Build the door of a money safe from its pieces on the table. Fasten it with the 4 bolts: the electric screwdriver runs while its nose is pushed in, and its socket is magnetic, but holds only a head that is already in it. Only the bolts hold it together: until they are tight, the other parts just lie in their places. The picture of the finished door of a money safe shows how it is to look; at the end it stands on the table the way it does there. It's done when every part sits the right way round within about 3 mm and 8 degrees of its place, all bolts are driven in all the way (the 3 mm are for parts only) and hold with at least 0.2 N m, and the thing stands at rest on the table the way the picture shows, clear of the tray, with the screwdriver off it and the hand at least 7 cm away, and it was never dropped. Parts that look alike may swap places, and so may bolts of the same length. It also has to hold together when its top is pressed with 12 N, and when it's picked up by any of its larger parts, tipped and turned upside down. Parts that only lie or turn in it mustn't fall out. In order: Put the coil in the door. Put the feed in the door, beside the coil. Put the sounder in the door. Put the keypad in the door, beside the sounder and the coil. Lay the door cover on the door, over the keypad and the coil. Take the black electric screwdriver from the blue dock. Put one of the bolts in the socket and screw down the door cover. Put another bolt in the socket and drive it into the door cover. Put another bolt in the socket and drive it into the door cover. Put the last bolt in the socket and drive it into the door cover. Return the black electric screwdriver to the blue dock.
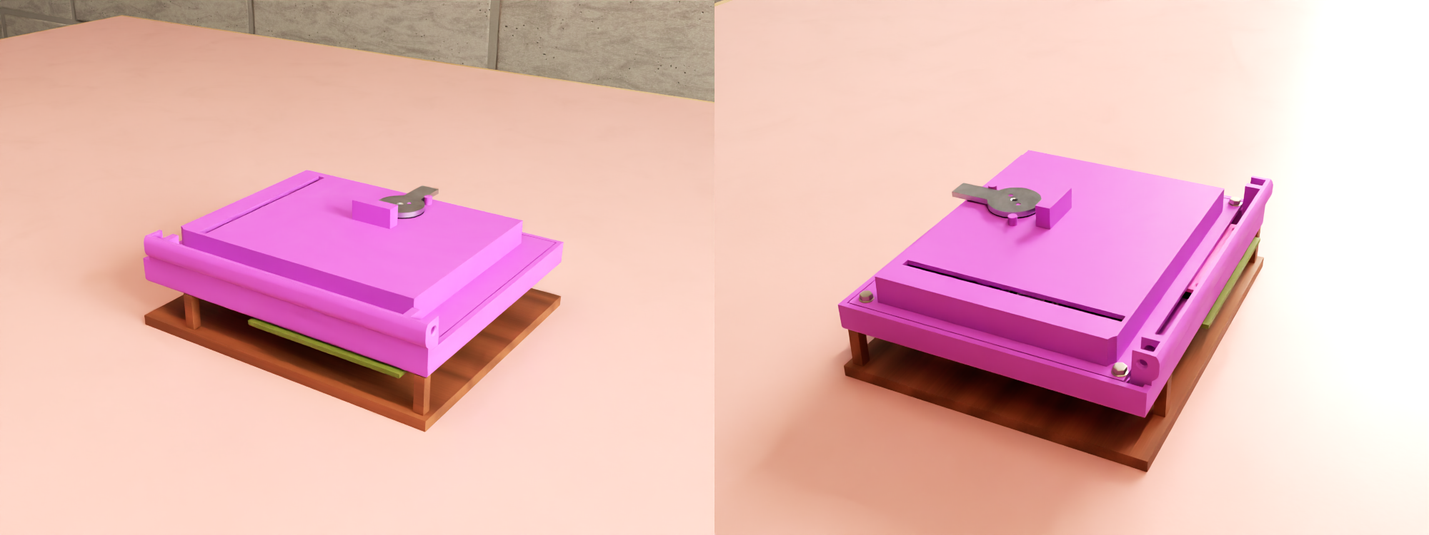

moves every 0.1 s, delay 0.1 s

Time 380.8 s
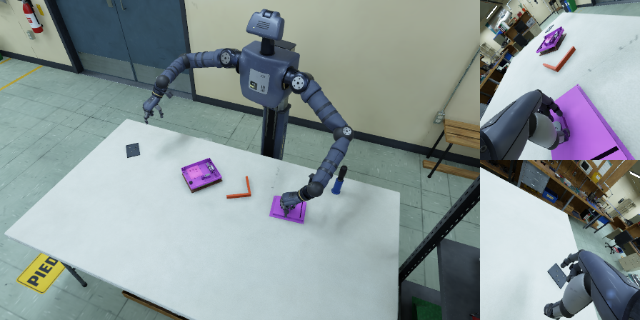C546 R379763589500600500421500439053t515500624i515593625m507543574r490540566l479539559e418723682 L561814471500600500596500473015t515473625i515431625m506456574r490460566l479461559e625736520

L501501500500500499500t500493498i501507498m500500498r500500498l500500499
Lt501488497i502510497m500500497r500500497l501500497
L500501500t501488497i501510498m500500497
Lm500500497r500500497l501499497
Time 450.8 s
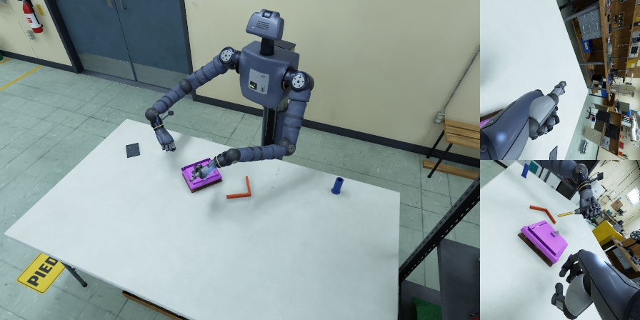C546 R403793557505600493562492422004t517533606i518561608m506543574r490540566l479539559e420746646 L437762494404490526525425561000t565404580i522468567m505471564r488470567l472460573e562765531

L497499500
Lr500499495
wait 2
L500499500
B500500499
R499500503 L498499502500501500500 B500500494
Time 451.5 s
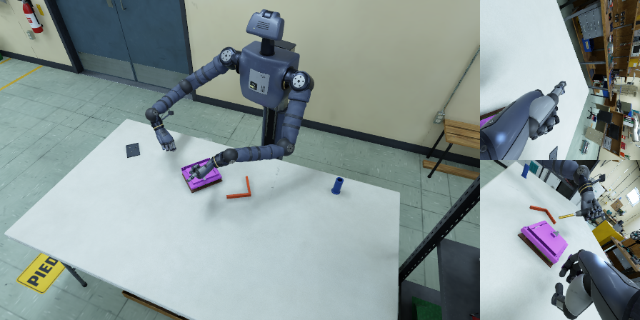C546 R403793557505600493562492422004t517533606i518561608m506543574r490540566l479539559e420746646 L435762494404490526524424560000t565404580i522468567m505471564r488470566l472460573e559763529

R497500508500501500500 L493499506500502500500 B500500486
R494500514500503500500 L488499511500503499500e492495499 B500500477
R492500517500504500500 L484499515500503499500 B500500469
R492500519500503499500 L484499515500503499500 B500500462
